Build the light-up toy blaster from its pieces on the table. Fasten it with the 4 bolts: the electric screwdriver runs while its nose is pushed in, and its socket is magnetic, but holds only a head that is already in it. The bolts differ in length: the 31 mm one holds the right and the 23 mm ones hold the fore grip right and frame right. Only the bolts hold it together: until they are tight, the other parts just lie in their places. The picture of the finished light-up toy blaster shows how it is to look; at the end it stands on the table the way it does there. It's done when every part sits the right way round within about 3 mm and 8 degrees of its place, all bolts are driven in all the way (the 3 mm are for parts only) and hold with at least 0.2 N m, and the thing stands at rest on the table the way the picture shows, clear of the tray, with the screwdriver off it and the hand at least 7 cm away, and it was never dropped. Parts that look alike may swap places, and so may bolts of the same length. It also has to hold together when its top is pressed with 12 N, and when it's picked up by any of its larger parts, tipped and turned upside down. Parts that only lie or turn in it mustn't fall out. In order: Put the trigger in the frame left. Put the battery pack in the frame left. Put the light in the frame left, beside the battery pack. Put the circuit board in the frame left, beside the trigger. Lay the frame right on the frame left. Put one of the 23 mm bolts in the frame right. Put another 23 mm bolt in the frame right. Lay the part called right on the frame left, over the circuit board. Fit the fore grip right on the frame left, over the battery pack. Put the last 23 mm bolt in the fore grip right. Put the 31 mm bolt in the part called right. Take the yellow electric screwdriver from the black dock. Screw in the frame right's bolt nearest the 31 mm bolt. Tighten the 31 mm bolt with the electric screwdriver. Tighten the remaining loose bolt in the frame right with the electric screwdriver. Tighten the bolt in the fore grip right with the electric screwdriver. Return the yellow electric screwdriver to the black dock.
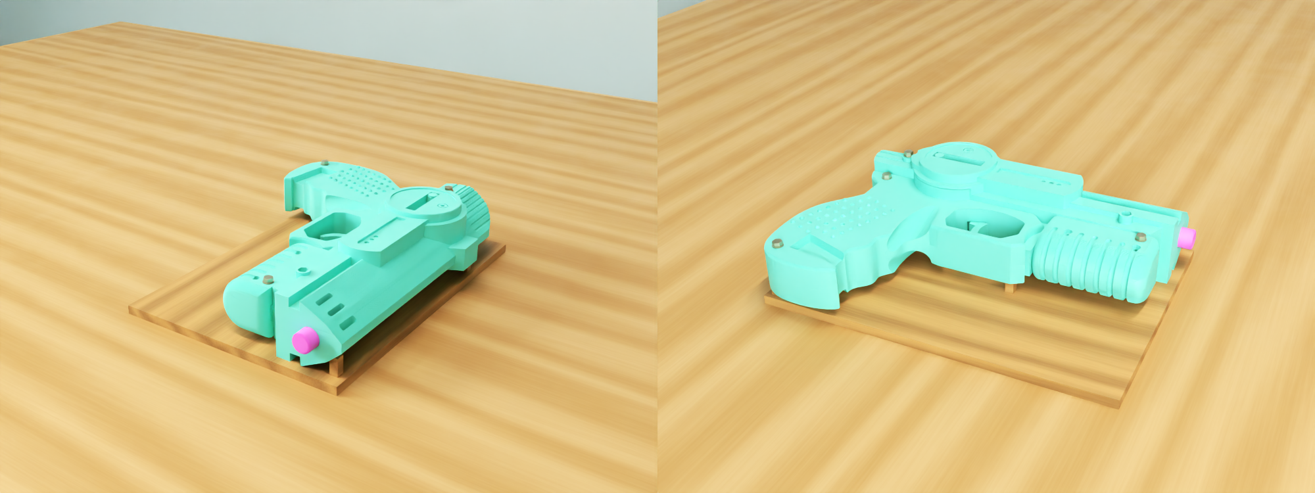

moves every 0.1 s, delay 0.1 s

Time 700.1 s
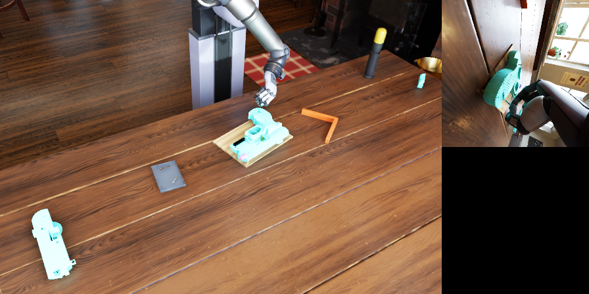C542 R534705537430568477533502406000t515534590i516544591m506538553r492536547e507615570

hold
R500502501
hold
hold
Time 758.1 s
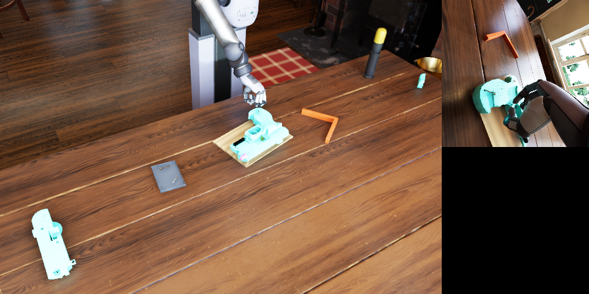C542 R531701529491598483585499448003t514528591i515551591m505537562r492534555e476600577

R498498496511500493500
R498498497509500495500
R499499498506500496500
hold
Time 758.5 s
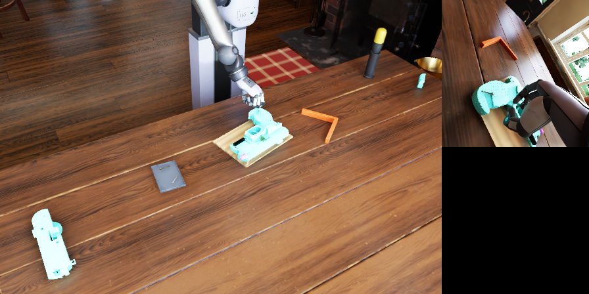C542 R531701528499600496585499448003t514528591i515551591m505537562r492534555e477600577

R500499500501500499500
hold
hold
hold
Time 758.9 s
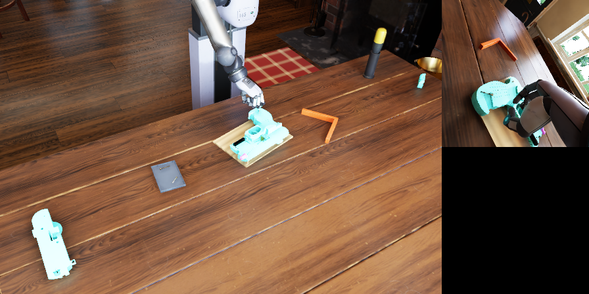C542 R531701528501600498585499448003t514528591i515551591m505537562r492534555e477601577

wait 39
R501500501500499500500
R502501502500497500500
R504503504500493500500
R506504506500489500500
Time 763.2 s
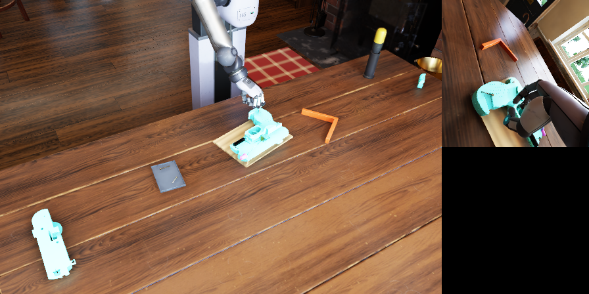C542 R531701528500600498586499450003t514528591i515551591m505537562r492534555e477601577

R508506508500486500500
R509506509500484500500
R509506509500482500500
R509507510500481500500
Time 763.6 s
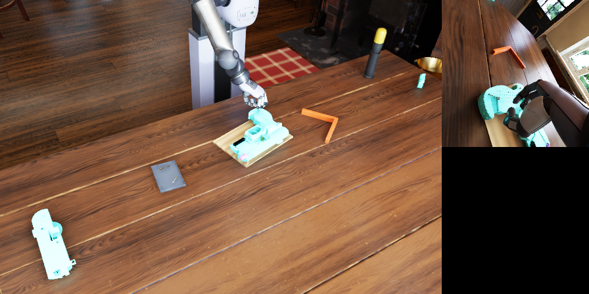C542 R534703531501600498594499466003t514528591i515551591m505537562r492534555e478603575

R510507509500481500500e509508494
R509508508500483500500
R508507506500485500500
R507506506500488500500
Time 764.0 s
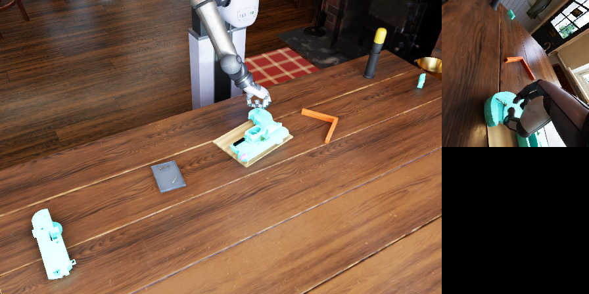C542 R537706534501600498599499487003t514528591i515551591m505537562r492534555e481606573

R505505505500490500500
R504505505500493500500
R503505504500495500500
R502506502500497500500
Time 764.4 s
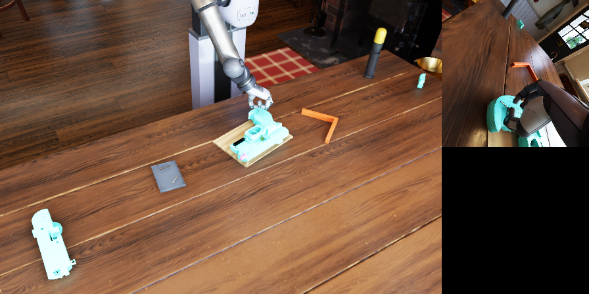C542 R538708535501600499600499499003t514528591i515551591m505537562r492534555e482608571

R501506501
R501505501
hold
hold
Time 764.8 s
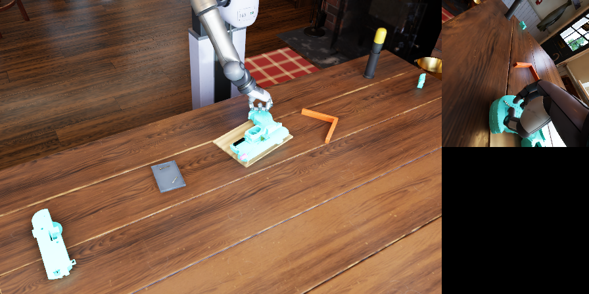C542 R539711535501600499600499501003t514528591i515551591m505537562r492534555e483610570

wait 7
R500500501
R500501501
R500502501
R501502501
R501503500
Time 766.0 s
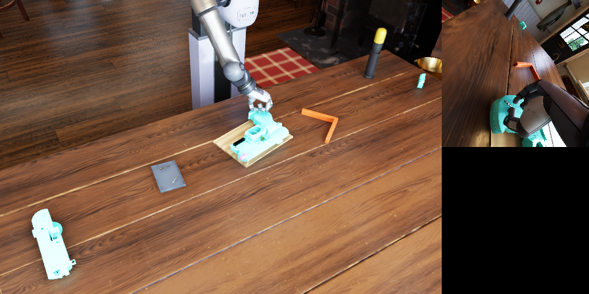C542 R538711535501600499600499501003t514528591i515551591m505537562r492534555e483611570

R501503500
R500503500
R500499501
Ri500501502
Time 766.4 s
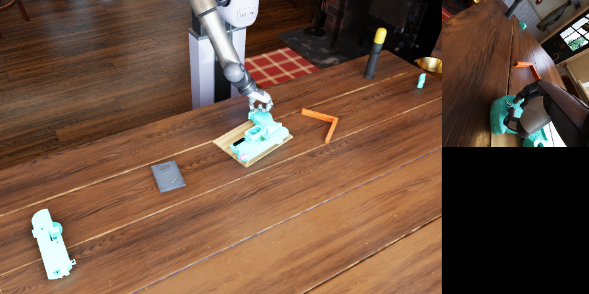C542 R539712535501600499600499501003t514528591i515550591m505537562r492534555e483612569

hold
hold
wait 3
Ri499502500
Rt500502500i500499500
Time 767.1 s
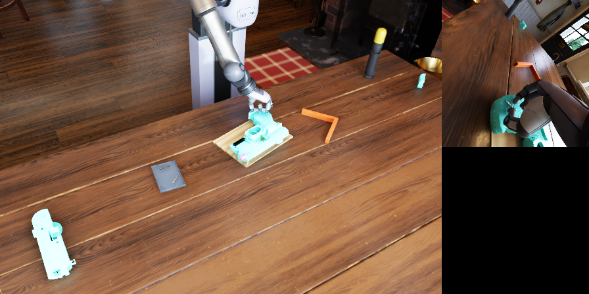C542 R539712535501600499600499501003t514528591i515551592m505537562r492534555e483611570

Rt500503499i500497499
R500500501t501504498i501496498m500500497r500500498
Rt501504498i501495498
R500500501m500500497r500500497
Rt500502499m500500497
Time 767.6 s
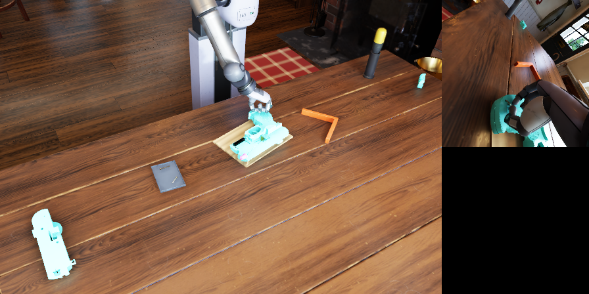C542 R539712535501600499600499501000t515532589i516547590m505537560r492534554e483611570

Rt500501500r500500498
R500501500t500502500i500498500m500500497r500500498
Rr500500498
Rt500503499m500500498r500500498
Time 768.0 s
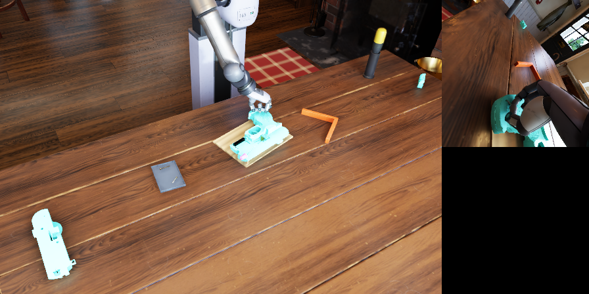C542 R539712535501600499600499501000t515533589i516545590m505537557r492534551e483611570

R501501501t500502500m500501498r500501498
hold
hold
Rm500500501
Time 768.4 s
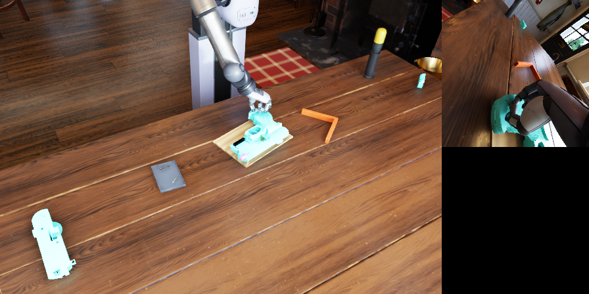C542 R539712535501600499600499501000t515533589i516545590m505538554r492535549e483612569

hold
hold
Re486509498
hold
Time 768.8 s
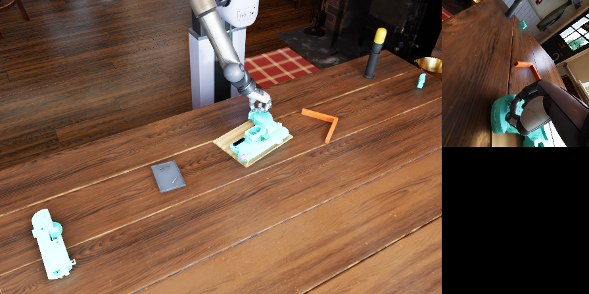C542 R539712535501600499600499501000t515533589i516545590m505538555r492535549e483612569

hold
hold
R500501500
R500500500
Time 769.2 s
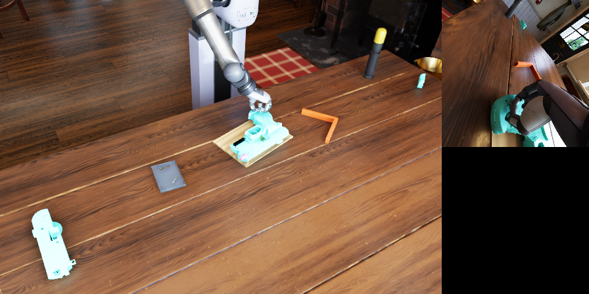C542 R539712535501600499600499501000t515534589i516545590m505538555r492535549e479613569

R500499500
R500497501
R501495501t500502500i501497499
R501491501t500503499m500500499r500501499
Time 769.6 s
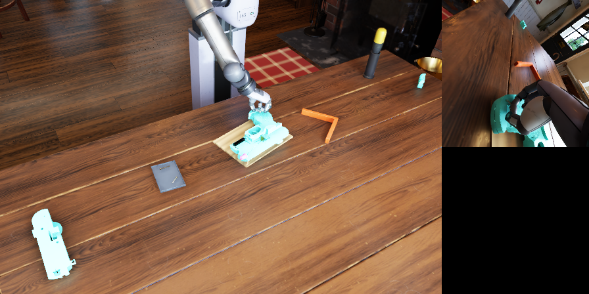C542 R539712535501600499600499501000t515534589i516545591m505538555r492535549e479613569

R500487501i501496498
R500482501m500500498
R500477501
R500474502r500500499
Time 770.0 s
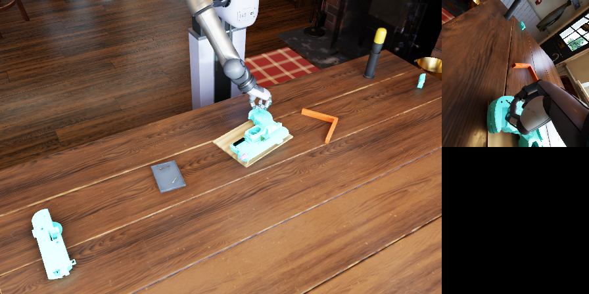C542 R539708535501600499600499501000t515534590i517544591m505538554r492536548e479610571

R500473502t500504498
R501478502
hold
hold
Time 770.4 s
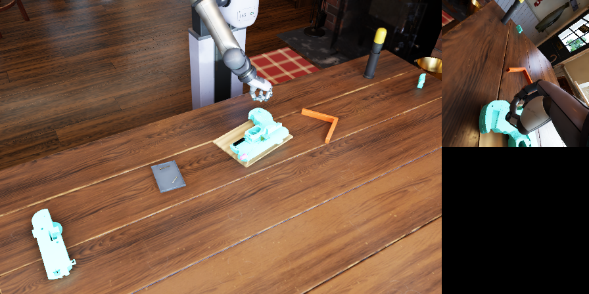C542 R538699535501600498600499501000t515534590i517544591m505538553r492536547e478605574

hold
R500499501
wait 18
Rt501504498
hold
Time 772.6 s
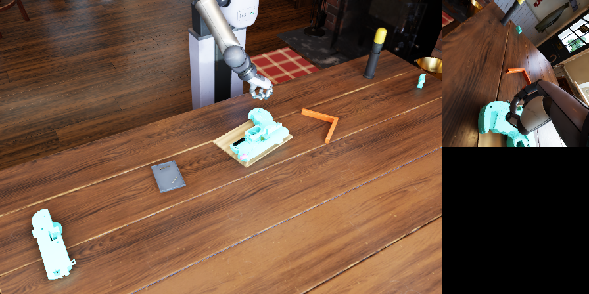C542 R538698536501600499600499501000t515534590i517544591m505538553r492536547e478604575

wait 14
R501499501
R507498499497502499500
R514498497494504498500
R522497494490507496500
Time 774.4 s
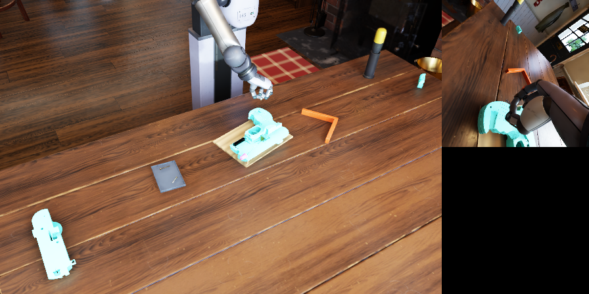C542 R539698535502600498600498500000t515534590i517544591m505538553r492536547e478604575

R527496492487509495500
R530495490485512494500
R531495489484513494500
R527497490484515495500
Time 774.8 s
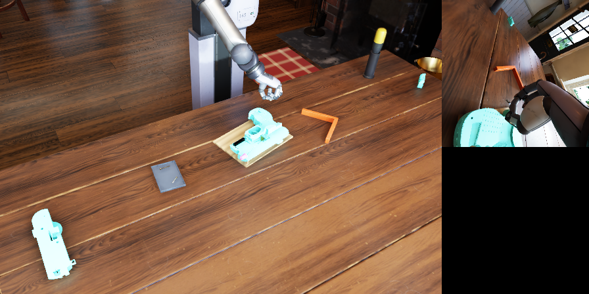C542 R548697532506598483599492491000t515534590i517544591m505538553r492536547e479605574

R521498491484516497500
R512499493486517500500
R505499494487518502500e512500498
R497500496488519504500
